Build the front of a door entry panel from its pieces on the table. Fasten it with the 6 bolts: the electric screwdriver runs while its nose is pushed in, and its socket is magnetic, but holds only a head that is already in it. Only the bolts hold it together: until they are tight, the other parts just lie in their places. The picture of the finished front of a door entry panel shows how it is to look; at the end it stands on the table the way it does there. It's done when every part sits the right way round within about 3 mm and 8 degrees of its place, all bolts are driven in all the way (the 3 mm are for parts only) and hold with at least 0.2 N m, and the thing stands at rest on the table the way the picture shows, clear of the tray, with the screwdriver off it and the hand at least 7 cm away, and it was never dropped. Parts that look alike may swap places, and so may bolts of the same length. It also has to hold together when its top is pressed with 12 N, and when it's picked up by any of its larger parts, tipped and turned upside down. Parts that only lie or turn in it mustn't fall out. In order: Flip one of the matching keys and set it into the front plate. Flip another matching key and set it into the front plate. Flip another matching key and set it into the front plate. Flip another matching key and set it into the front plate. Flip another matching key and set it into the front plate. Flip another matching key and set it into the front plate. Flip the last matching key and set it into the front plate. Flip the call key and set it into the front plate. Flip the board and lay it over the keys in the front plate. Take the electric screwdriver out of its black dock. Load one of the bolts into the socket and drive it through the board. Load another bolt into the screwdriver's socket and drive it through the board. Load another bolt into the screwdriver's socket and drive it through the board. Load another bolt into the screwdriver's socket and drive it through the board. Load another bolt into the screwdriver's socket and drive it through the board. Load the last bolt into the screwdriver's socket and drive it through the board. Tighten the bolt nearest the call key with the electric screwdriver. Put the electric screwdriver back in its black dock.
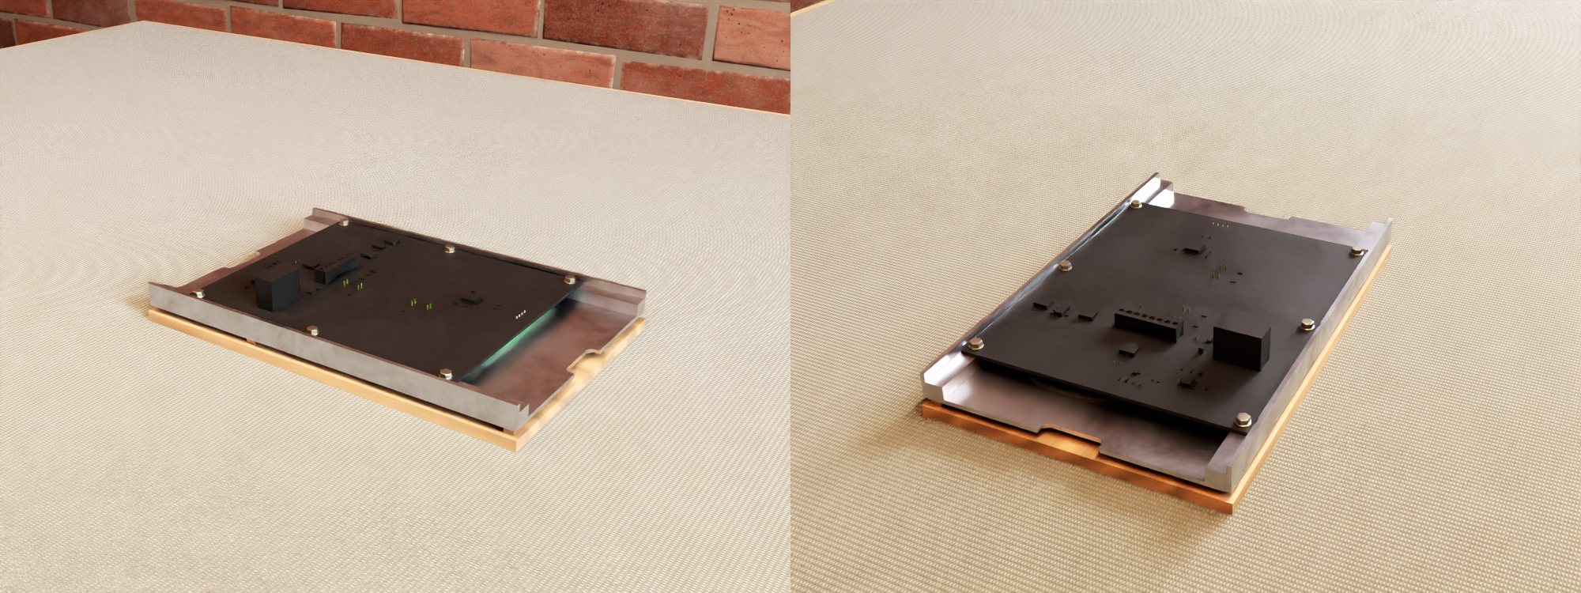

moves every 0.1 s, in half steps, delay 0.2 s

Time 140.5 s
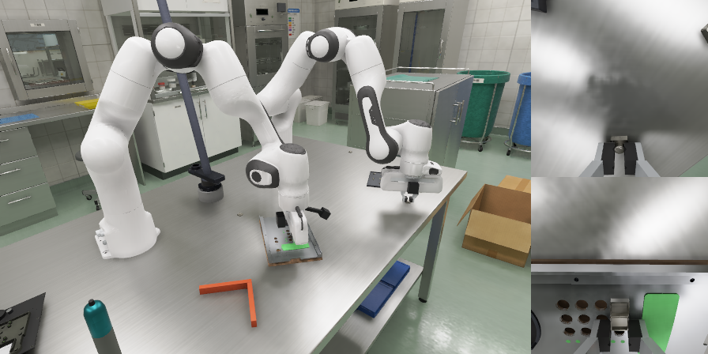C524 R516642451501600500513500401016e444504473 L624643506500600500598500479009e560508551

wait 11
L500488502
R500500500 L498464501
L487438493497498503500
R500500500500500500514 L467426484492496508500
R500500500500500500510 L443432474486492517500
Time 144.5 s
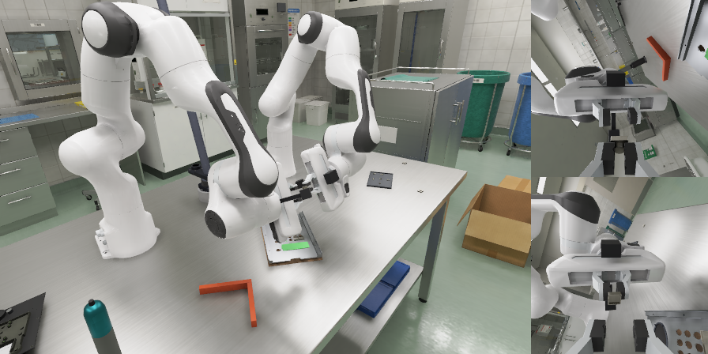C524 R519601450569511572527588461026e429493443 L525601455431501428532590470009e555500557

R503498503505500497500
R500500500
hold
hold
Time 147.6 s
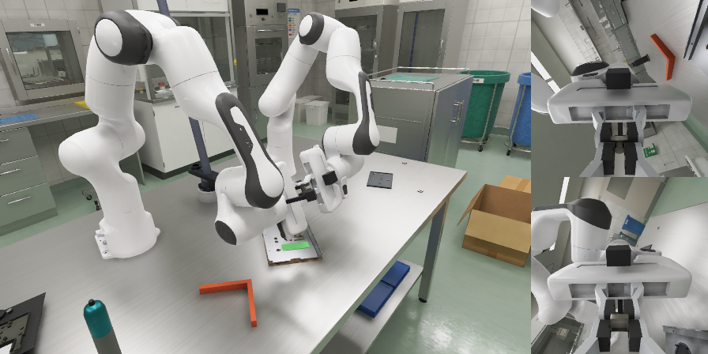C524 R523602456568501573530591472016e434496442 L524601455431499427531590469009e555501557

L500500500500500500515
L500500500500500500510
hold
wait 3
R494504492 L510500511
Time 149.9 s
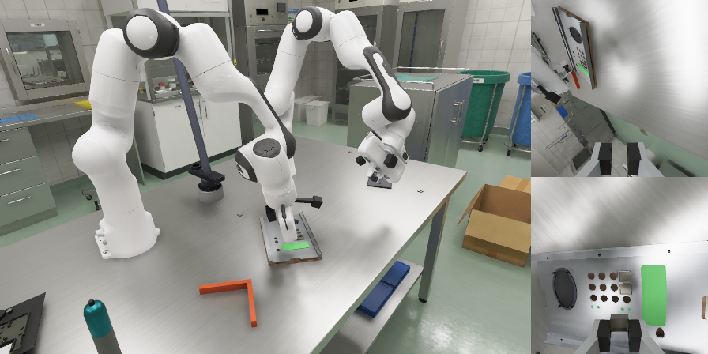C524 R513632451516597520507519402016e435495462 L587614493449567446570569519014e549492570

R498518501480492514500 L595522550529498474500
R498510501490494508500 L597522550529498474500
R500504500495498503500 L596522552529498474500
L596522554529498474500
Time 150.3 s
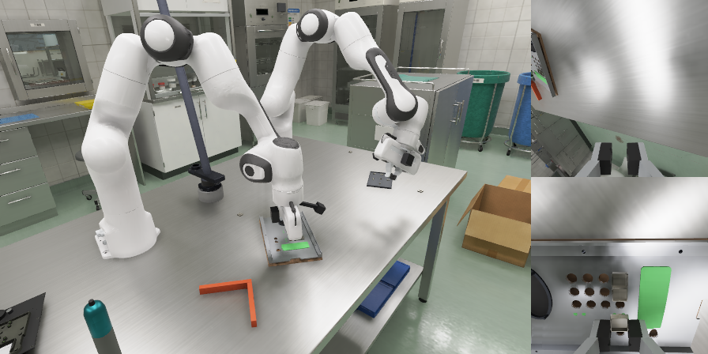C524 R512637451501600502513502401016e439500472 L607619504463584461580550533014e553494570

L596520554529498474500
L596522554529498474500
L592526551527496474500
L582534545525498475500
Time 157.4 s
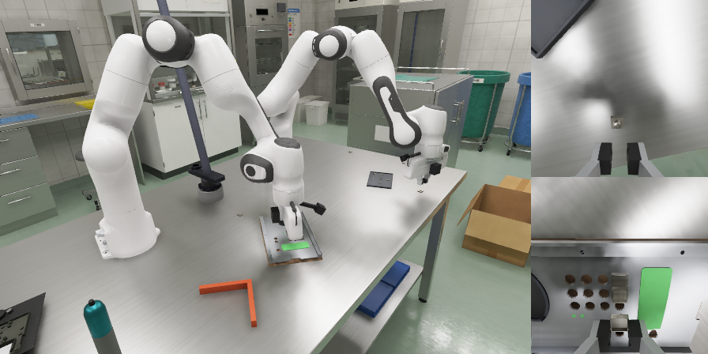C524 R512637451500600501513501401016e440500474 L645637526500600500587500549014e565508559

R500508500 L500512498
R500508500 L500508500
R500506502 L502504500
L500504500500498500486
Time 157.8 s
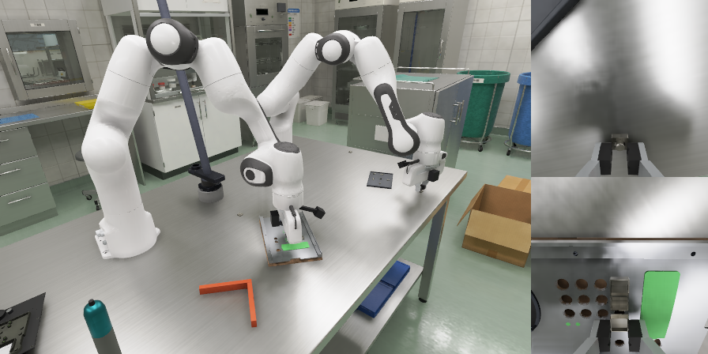C524 R512640451500600501513500401016e442502474 L644643526500600500586500552014e567511557

R500502500
R499502498
hold
R500502500
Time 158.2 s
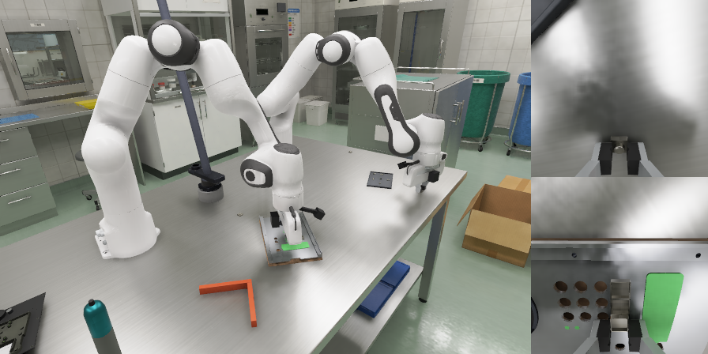C524 R512641451500600500513500401016e442503474 L645643526500600500585500552009e568512557

hold
R502502500
hold
R500502500
hold
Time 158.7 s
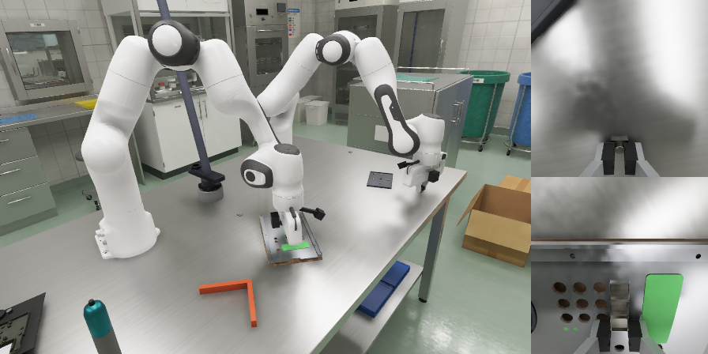C524 R512641451500600500513500401016e443503474 L645643526500600500585500552009e568512557

R498502500
R500502500
hold
R500502500
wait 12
L500496500
L500474500
R500500500 L497448497500502502500
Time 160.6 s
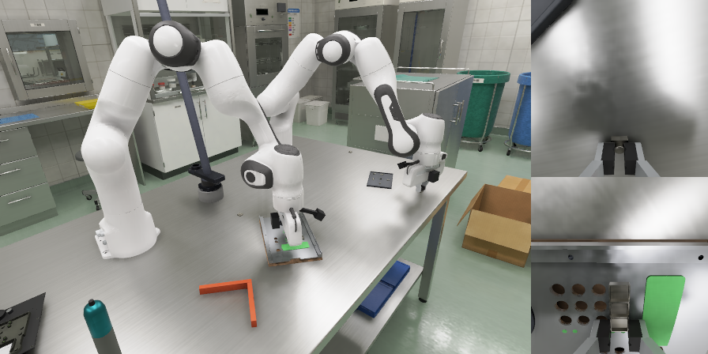C524 R512642451500600500513500401016e443503474 L644643526500600500585500552009e568512557

L479430485495502505500
R500500500500500500514 L453432472489502510500
R500500500500500500509 L429446460482502516500
L413466452478504523500
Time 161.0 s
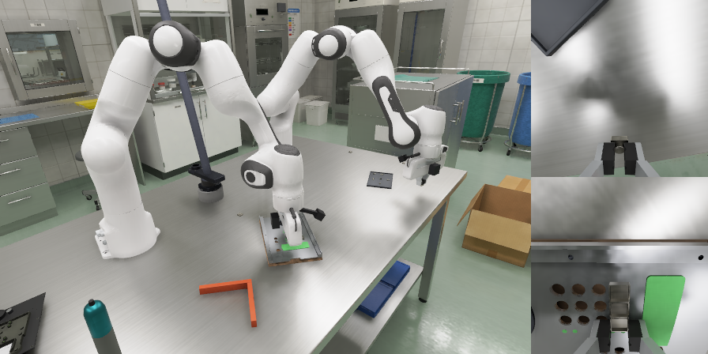C524 R512642451500600500513500401016e443503474 L642634524498600498586502552009e563506560

L406478446475504525500
R500496498 L407478442473504524500
R501476496 L408478445473504524500
R501452496502500499500 L408478449473504524500
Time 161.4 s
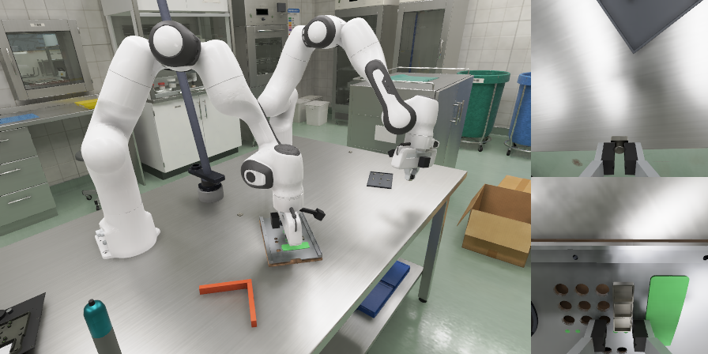C524 R512642451500600501513501401024e443503474 L625626515485597484585521548009e556498565

R505436497511504490500 L407476451472504524500
R504438499521508482500 L408474449472504524500
R505446495531512475500e461464449 L406476446473504524500
R503456497541514469500 L406480446474504522500
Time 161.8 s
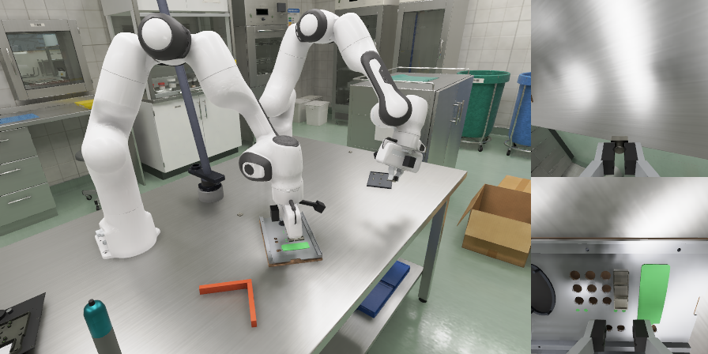C524 R512633451503600504512503401025e437498471 L605621504468589466581544539009e551493568

R503462495545516466500 L408478449472504522500
R505462495547516466500 L409476449472502524500
R507460496549514467500 L410476447472502524500
R508458494551512467500 L410476445472502522500
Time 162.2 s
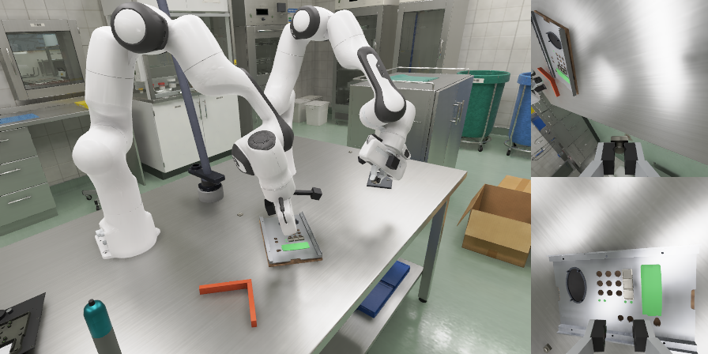C524 R513623450527592528506528404025e430491460 L585616493454574451573563526009e547491569

R508456492553512470500 L408476445472502522500
R508456492553512470500 L408476447470502522500
R507456496555510470500 L409476449470502522500
R509458498555508470500 L409476449472502522500
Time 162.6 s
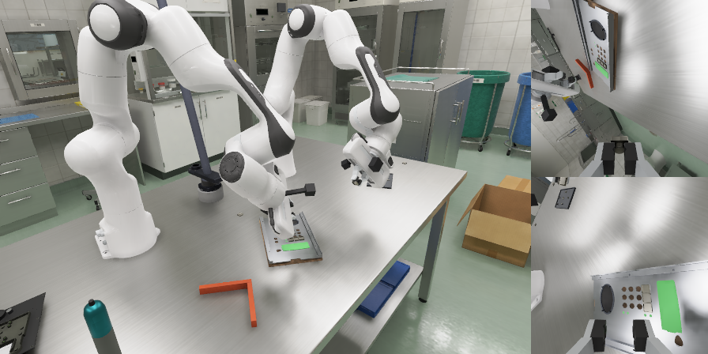C524 R515614449551567554508559419025e424489452 L566610482442555439562578511009e545490568

R512460501552506472500 L408478447472502522500
R515464506550504473500e532522477 L407480444472502522500
R516474510544502478500 L410480445472500522500
R516486512537500482500 L417480445472500520500
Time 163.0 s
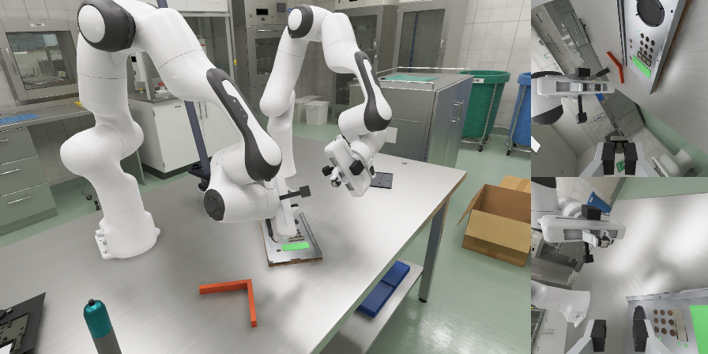C524 R517605448566531569519582446025e425490446 L547605471435532431549587493009e546492565

R512494511526500486500 L430484450475500519500
R506498510516500492500 L446490458480500516500
L464496469487500511500
L482498481492498506500
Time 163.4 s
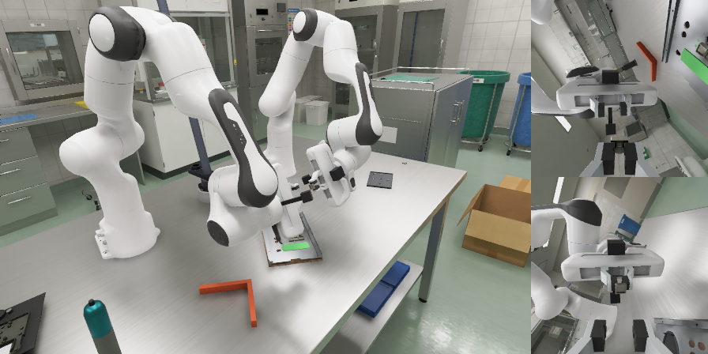C524 R520601451569503572530590468025e433495442 L529601459431508428536590475009e551497559

L494500492
L497500497
hold
hold
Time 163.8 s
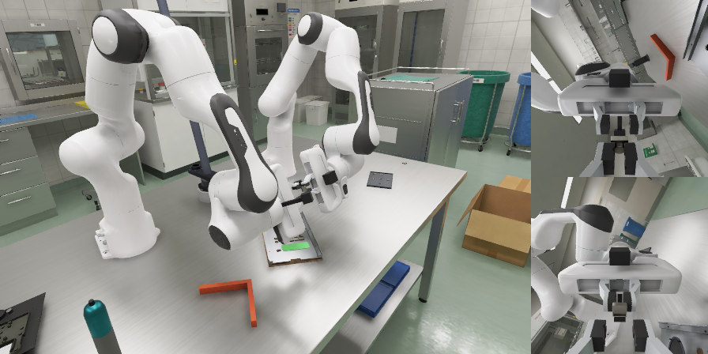C524 R521601451569499572532590471025e434496442 L524600455432499427531590470009e554500556

hold
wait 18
L500500500505500505500
L500500502515500516500
L500502502528500529500
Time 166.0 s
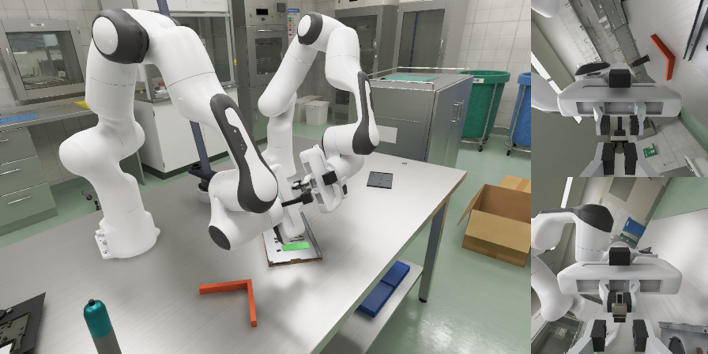C524 R520601451569499572532590471025e434496442 L524600455431499427531590470009e554500556

L500500502539500542500
L500500502546502548500
L502500500547502551500e509504504
L502500500547500551500
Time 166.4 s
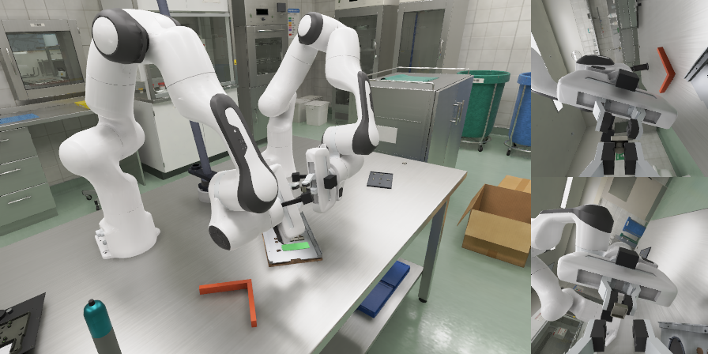C524 R520601451569499572532590471025e434496442 L524601455431500427506600493009e555500557

L502500500547498551500
L498500501547500553500
L500500502547500553500
R505500505500498500500 L500500500547500553500
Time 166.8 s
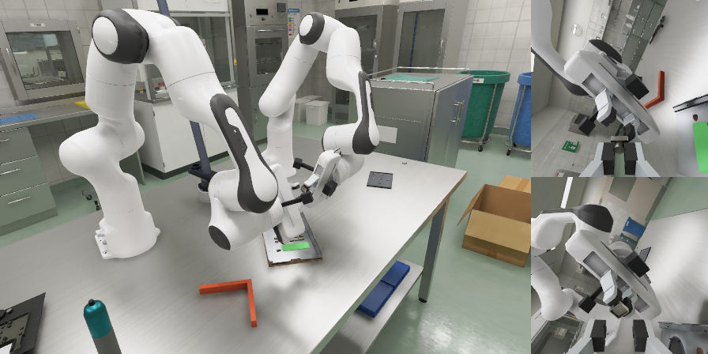C524 R520601451569499572532590471025e434496442 L524601455431500427469590529009e556501557

R511500515500496500500 L500498498547500551500
R512502519500496500500 L500500500539500542500
R511502515 L500500500526500529500
R508500510 L500500500515500516500
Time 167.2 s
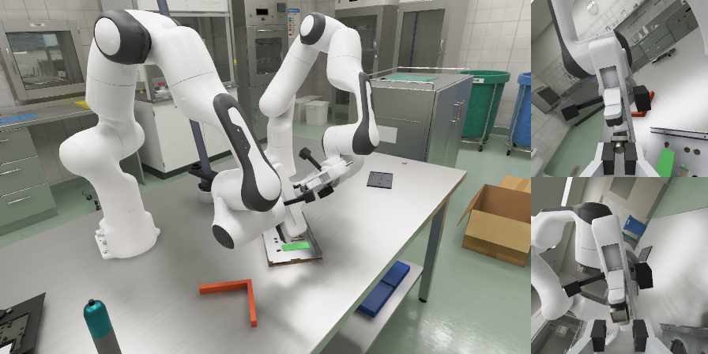C524 R522601453568499574532590471025e434496442 L524601455431499427440556557009e556501558

R506498508500500500475
R505498505
L500500500500500500500
hold
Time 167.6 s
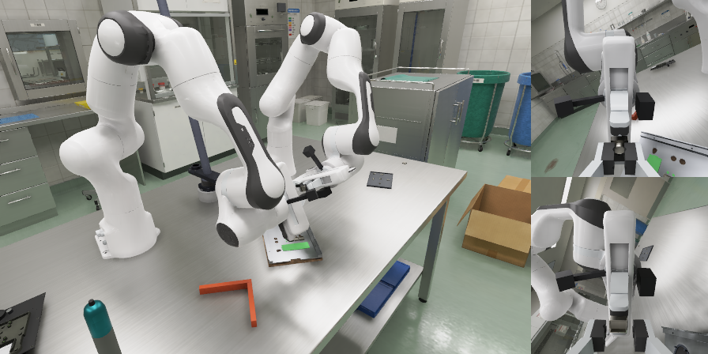C524 R524601455567499574532590471025e435497443 L524601455431499427435544562009e557501558

L500500500500500500515
L500500500502500500510
hold
hold
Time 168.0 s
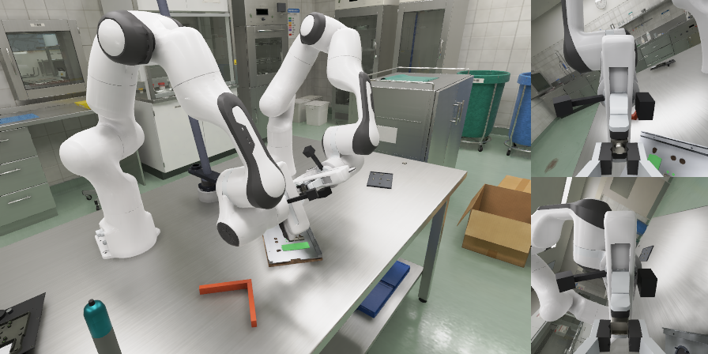C524 R524601455567499574532590471016e435497443 L524601455431500427435544562020e557501558

hold
R492494492498500500500 L511500513
R479484478495500503500 L531502532500500500495
R478458480481498510500 L553504554499500494500
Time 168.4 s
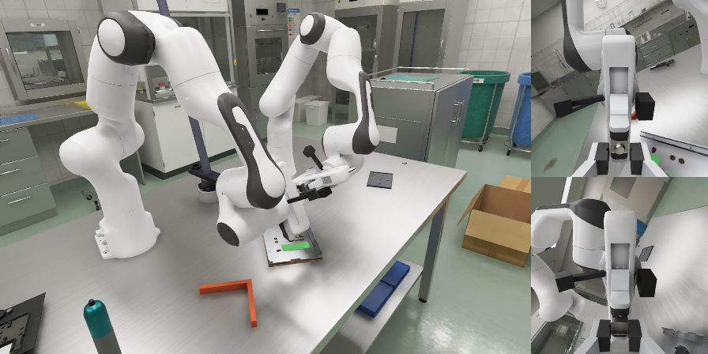C524 R524601455567499574532590471016e435497443 L524601455431500427435543562019e556501558

R488428499465496518500 L563508569501500486500
R500404516454496522500 L568510576502502476500
R502400519451496525500 L569512581503504470500
R502434525448494527500 L571514579504504468500
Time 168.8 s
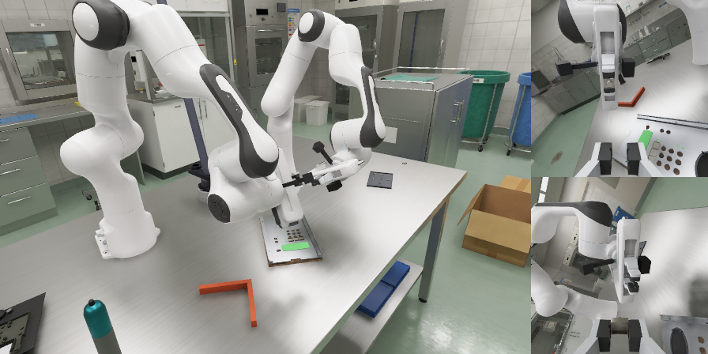C524 R520590453566518573525587457016e423488447 L536602468432506427437547562014e555497564

R504484534449494525500 L574518578504504468500
R504540536451492525500 L574518576506506466500
R502578525453492526500 L572516575506506466500
R502604517454490528500 L573514573506508468500
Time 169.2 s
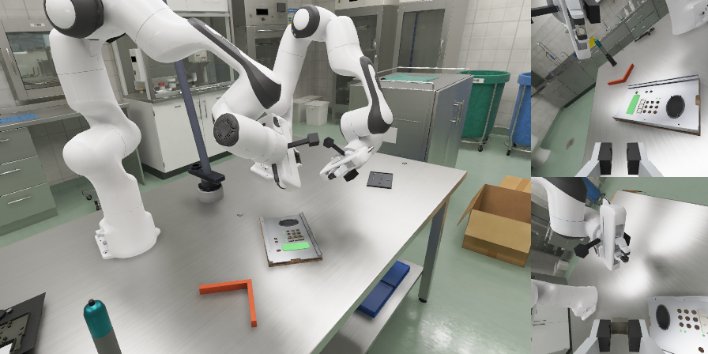C524 R520581459556555563512569429016e403481455 L551605485434523429452559564014e549491571

R499612512454490528500 L572518575506510468500
R500612510454488528500 L574518576506510466500
R500608510454488528500 L576516576506510468500
R499608512456486530500 L576514576506512468500
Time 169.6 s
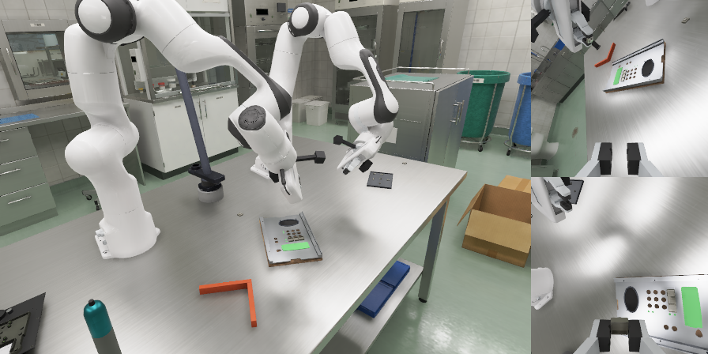C524 R520599461539580546506547412016e415484457 L565608499437539433468566568014e546489575

R497606512456486528500e578546544 L574516578508512469500
R498598510461488525500 L572516577508512469500
R501584506468490523500 L573516580508514469500
R500564502477492519500 L573514580509514471500
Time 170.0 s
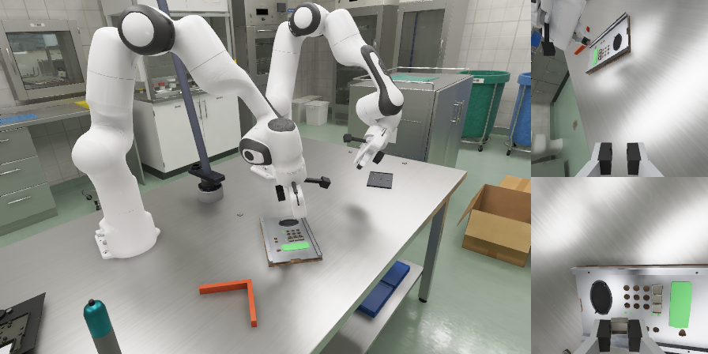C524 R519625463513598516509515402016e432492463 L583612517444558441492568573014e545488579

R498542501485494513500 L572514577509514471500
R498520501491496504500 L574512578509516471500e511504521
L576512578511518472500
L578514579511516472500
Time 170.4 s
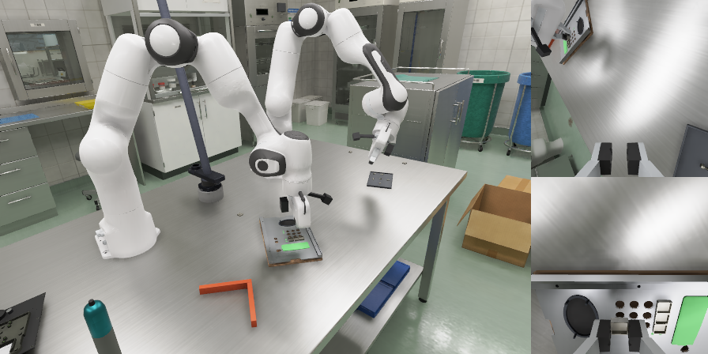C524 R519636464501600502512502401016e441501471 L596614532451570448511564576014e546488582

L578518579511518472500
L579520581511518474500
L579520581512518474500
L579518583512518474500
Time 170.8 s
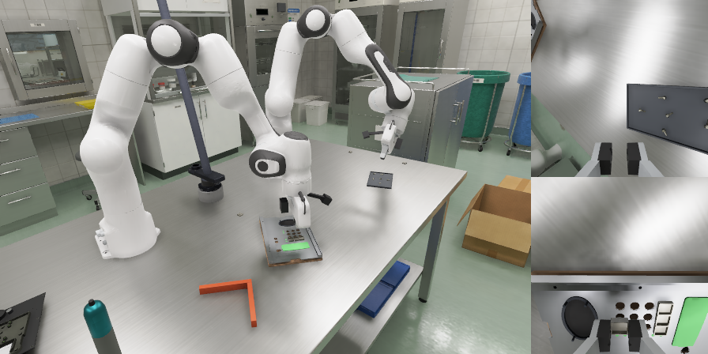C524 R519637464501600500513500401016e441501472 L613617549461583459534554577014e550490586

L575516580512520474500
L573514580514520477500
L574514578516520477500
L576516578516520477500
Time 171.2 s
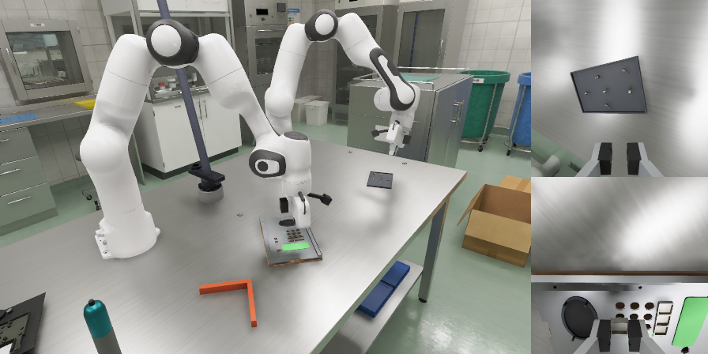C524 R519637464501600500513500401016e441501472 L629621567472592471553540575014e556493589

L576516578516520477500
L574518578516520477500
L572524575515520479500
L562534565515520481500
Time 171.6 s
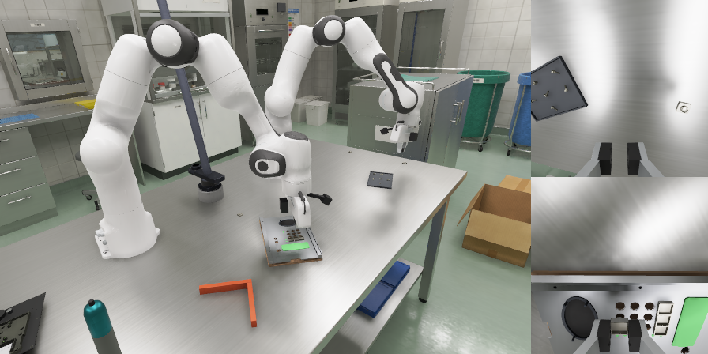C524 R519637464501600500513500401016e441501472 L647625586486598486571520568014e562498592

L546542548514516483500
L528540527511512488500
L513532514508508492500
L505520503
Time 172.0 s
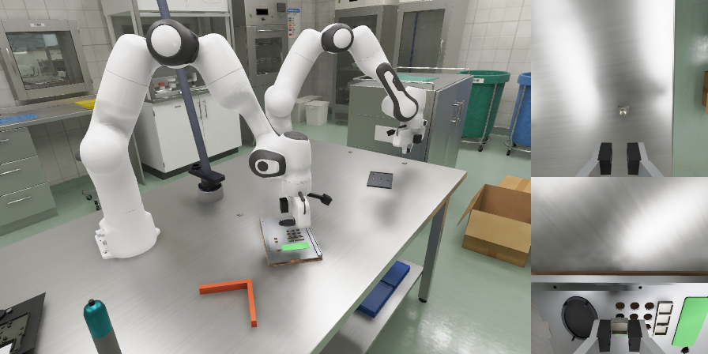C524 R519637464501600500513500401016e441501472 L658632598497600497581504559014e570505594

hold
hold
hold
hold
